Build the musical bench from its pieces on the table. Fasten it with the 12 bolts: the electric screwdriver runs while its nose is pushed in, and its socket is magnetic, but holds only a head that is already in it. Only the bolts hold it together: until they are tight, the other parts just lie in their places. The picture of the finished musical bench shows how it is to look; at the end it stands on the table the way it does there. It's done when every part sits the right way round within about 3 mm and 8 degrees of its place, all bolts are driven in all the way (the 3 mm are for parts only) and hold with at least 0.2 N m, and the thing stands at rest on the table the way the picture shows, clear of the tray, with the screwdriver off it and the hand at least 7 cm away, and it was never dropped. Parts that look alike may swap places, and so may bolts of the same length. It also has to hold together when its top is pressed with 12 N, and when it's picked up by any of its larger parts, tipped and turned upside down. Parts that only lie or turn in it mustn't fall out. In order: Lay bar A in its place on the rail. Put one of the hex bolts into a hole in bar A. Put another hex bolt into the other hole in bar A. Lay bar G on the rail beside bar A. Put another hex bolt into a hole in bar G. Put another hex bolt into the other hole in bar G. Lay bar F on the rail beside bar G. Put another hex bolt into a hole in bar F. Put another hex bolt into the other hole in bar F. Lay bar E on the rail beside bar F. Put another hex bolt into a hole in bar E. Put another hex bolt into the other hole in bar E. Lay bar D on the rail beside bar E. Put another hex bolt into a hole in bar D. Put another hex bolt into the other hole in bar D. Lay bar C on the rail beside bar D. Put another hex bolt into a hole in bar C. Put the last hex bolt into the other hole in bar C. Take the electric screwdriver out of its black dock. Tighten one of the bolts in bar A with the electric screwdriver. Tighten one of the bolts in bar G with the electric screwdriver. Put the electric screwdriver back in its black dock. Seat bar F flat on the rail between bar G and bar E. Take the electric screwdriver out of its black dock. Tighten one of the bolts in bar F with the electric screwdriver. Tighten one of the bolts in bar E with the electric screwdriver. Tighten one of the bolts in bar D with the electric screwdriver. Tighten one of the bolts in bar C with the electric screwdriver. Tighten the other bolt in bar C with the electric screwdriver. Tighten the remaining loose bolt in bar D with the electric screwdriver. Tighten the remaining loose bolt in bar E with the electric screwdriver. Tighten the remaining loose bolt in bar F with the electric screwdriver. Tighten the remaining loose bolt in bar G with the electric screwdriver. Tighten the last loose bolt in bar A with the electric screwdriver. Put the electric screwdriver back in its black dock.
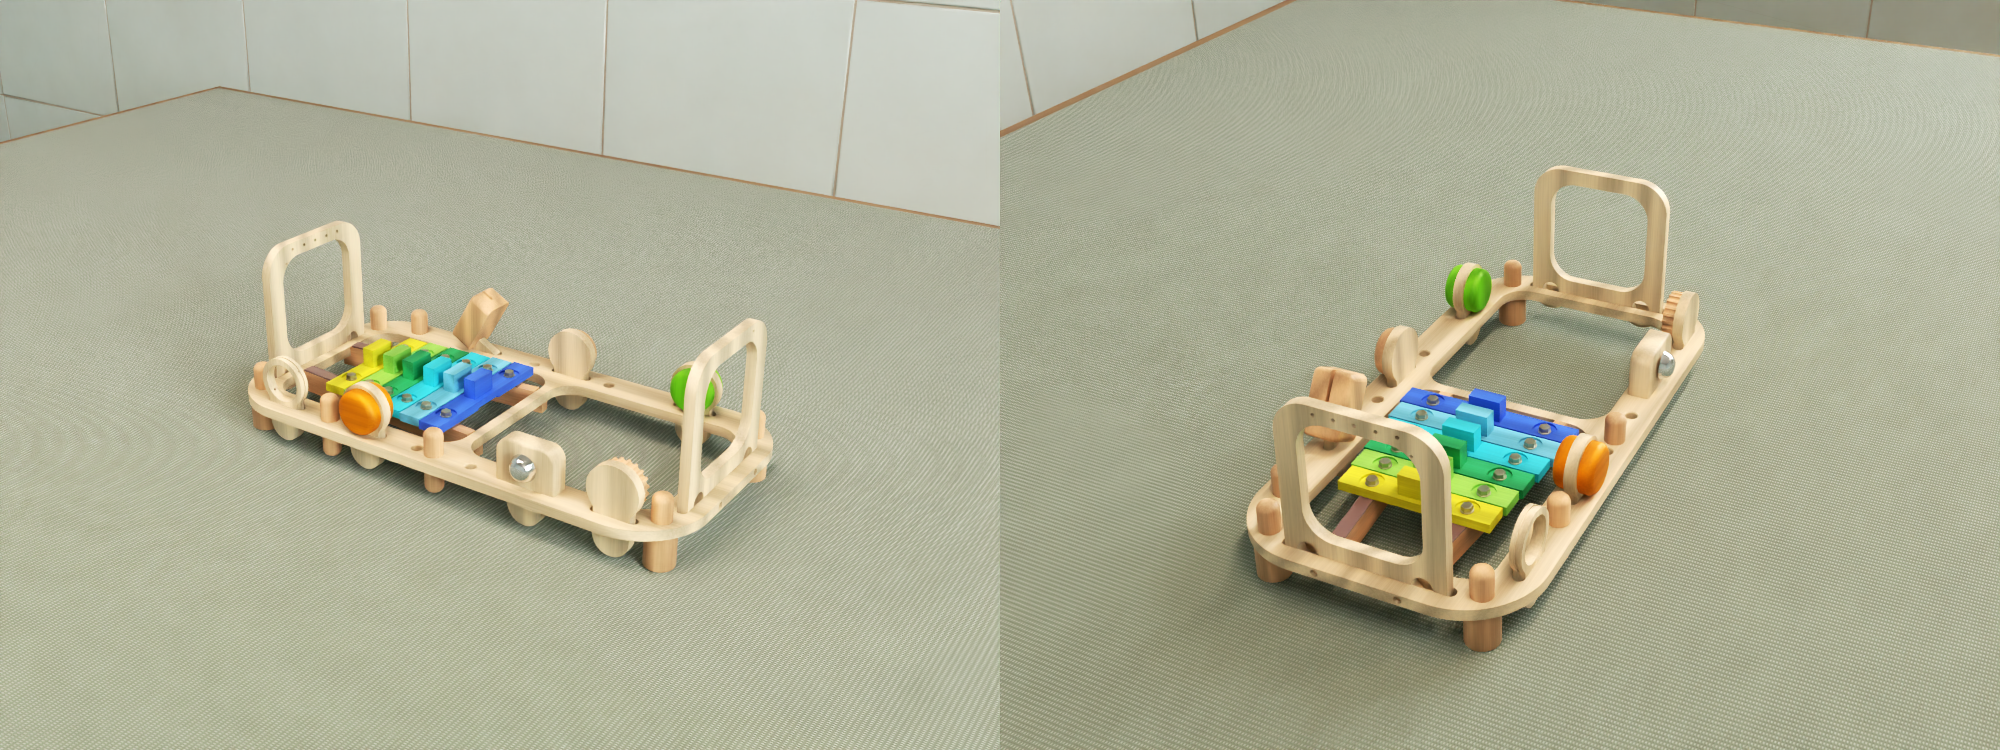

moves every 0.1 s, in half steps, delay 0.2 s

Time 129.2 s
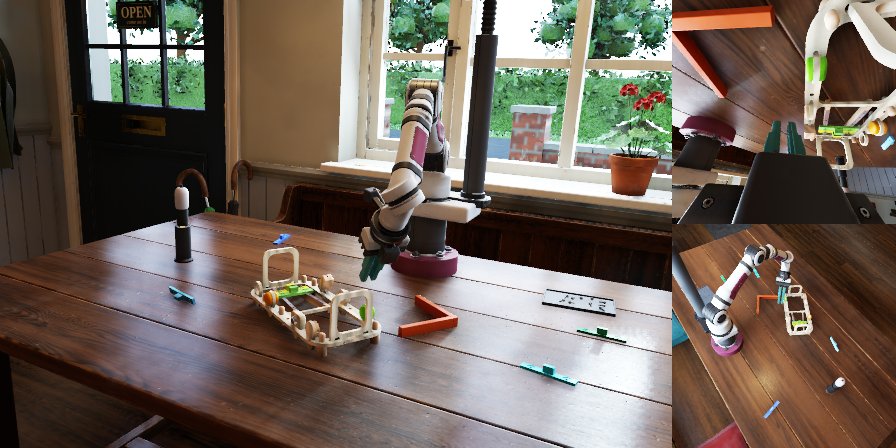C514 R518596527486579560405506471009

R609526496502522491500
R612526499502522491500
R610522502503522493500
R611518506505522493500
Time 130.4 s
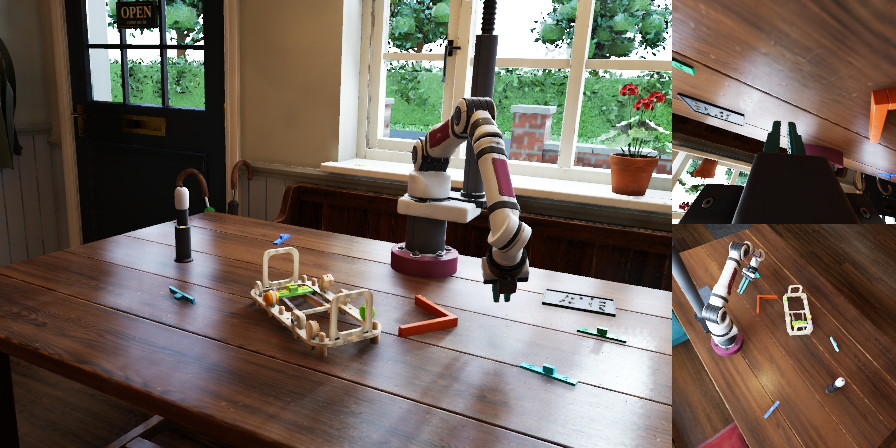C514 R586606533523569569403515517009

R606500533518522499500
R607500537520522498500
R605502539520522498500
R604502544522522500500
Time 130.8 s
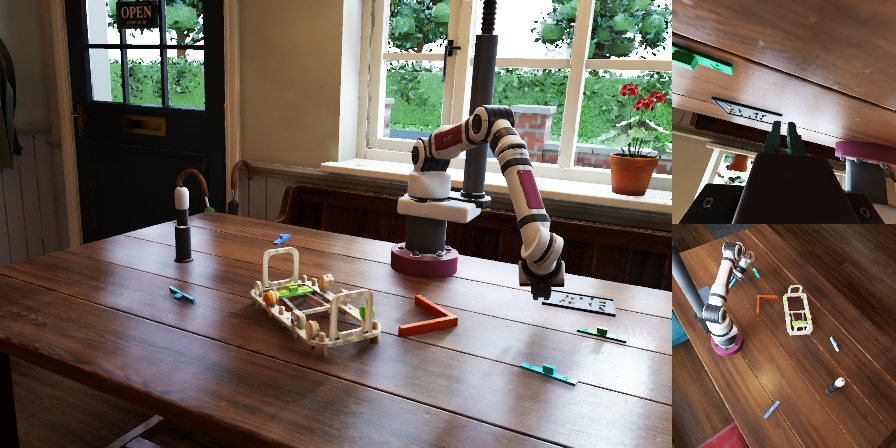C514 R609606540533560573406512533009

R602500544523522502500
R591504542523520502500
R578508536521518502500
R549518523513512502500
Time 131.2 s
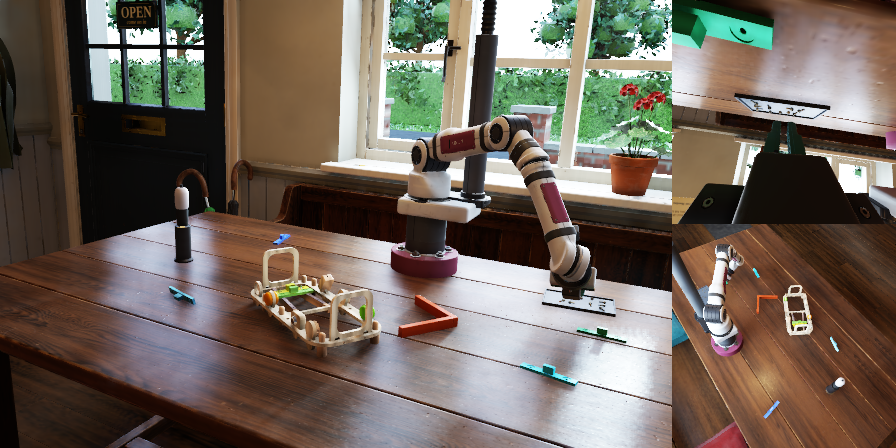C514 R628606548542550576411505546009

R520526508
R504522501
hold
hold
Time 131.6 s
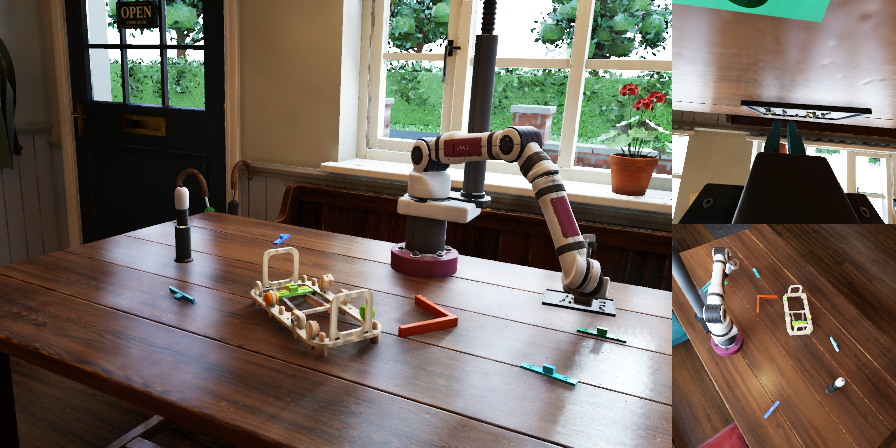C514 R636610552546544577414500551009

hold
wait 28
R504502509500498500500
R510502522498496502500
R516502534496492503500
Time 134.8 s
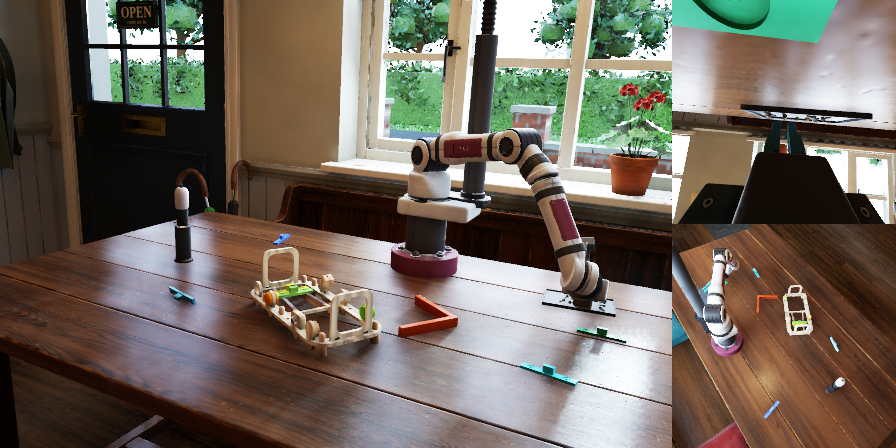C514 R636611552546545577414501552009

R521502537494488503500
R518504531496490503500
R510510519
R503512507500498500500
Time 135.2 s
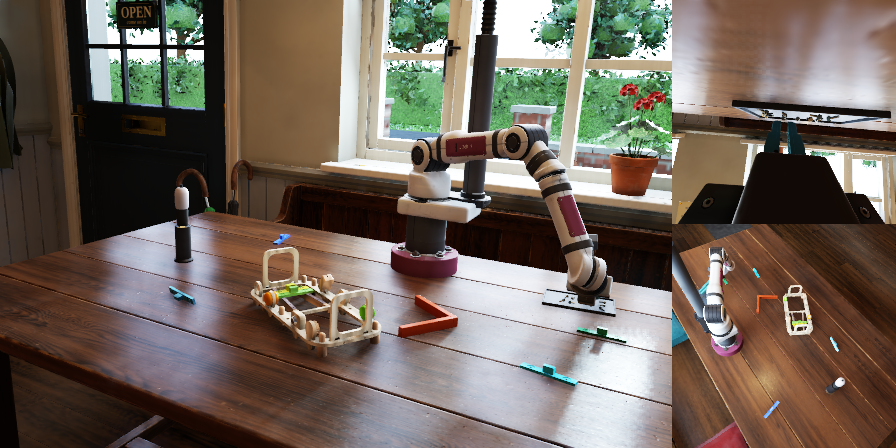C514 R640611559540548578411500546009

R502510502
R500506500
R500504500500500500491
hold
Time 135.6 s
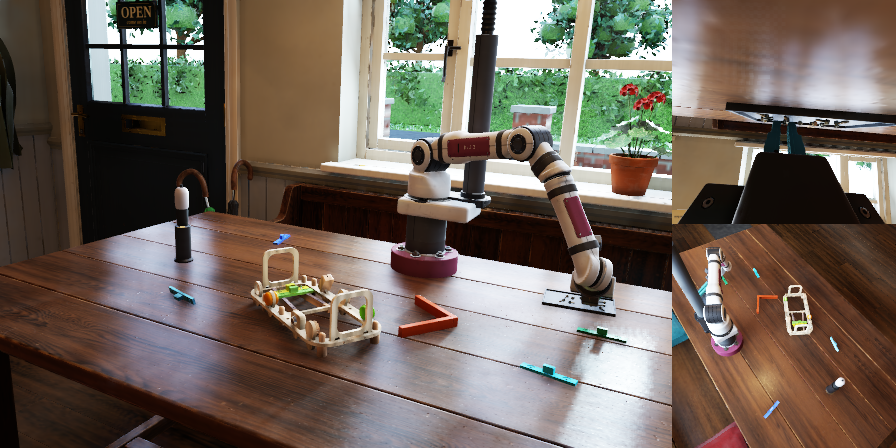C514 R641613560539548579410500544009

hold
hold
hold
hold
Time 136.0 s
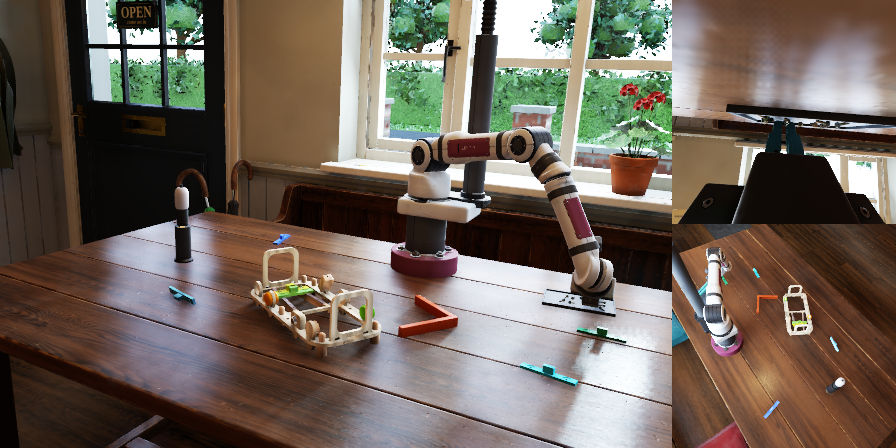C514 R641613560539548579410500544006

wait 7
R498498498
R495492493
R492488489
R492486487
R494488491
hold
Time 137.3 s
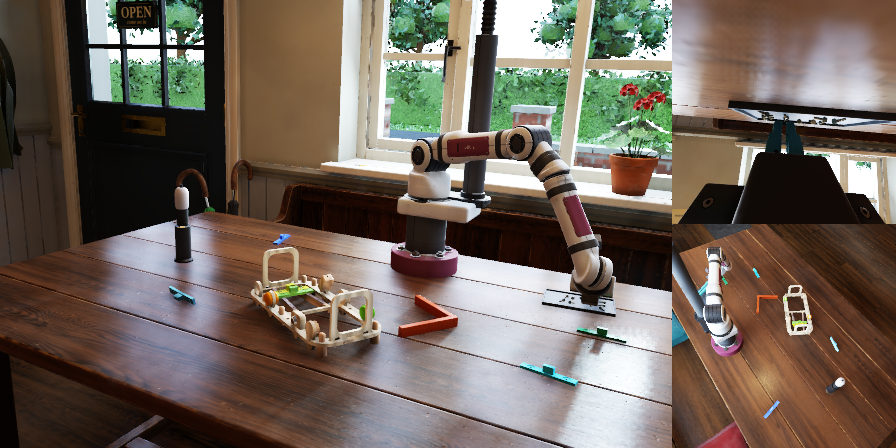C514 R640612559539548579410500544006

hold
hold
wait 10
R497492496498502502500
R490476492497502505500
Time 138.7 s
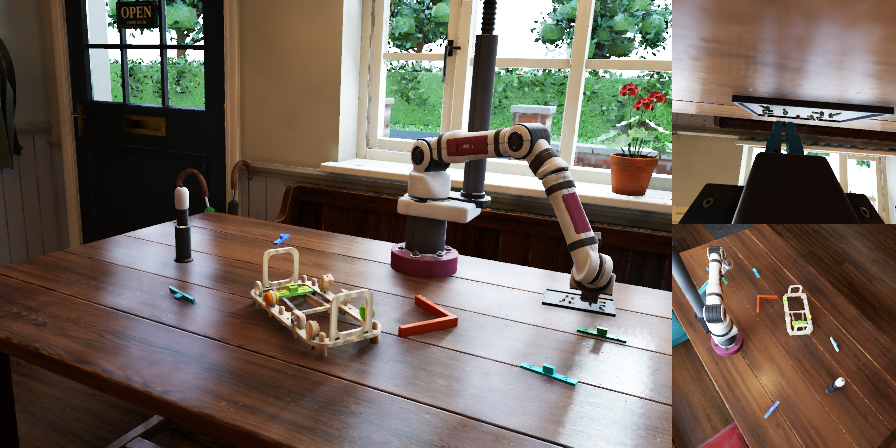C514 R639611558539548579410500544006

R470474479496506511500
R441486458494510522500
R422496443491514528500
R414496441489516530500
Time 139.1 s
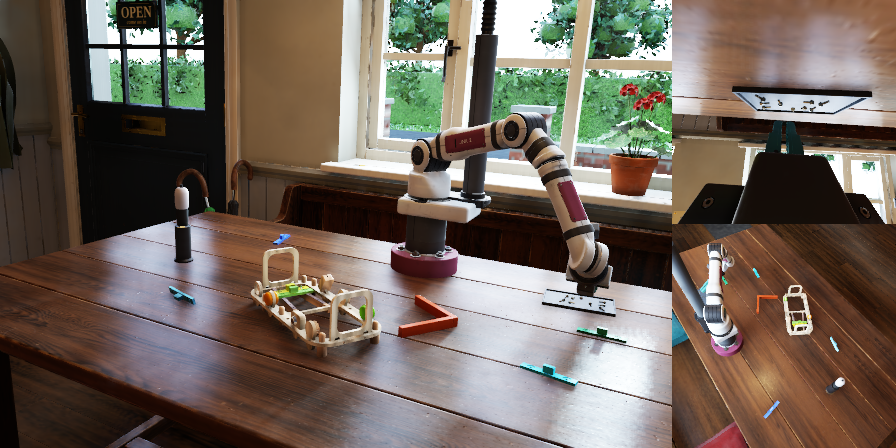C514 R633607553539554575413495549006

R408496444489518530500
R400498445490518532500
R397500448490518532500
R395500452490520532500
